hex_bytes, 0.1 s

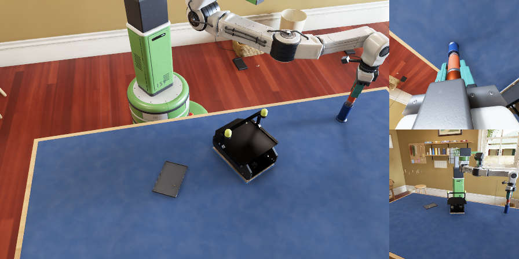R 675 889 988, 0 100 0, -33 0 -94, 30. Base. Camera 1819, 0 75 66, 100 0 0

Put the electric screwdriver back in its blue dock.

80A80A820800800800FEB800800800
